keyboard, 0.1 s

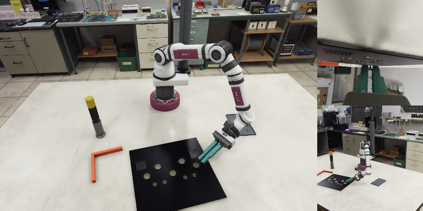R 153 640 463, -75 45 -49, 54 -1 -84, 6. Camera 675, -2 62 78, 100 3 0

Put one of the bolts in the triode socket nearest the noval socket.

> a1 f2 x6
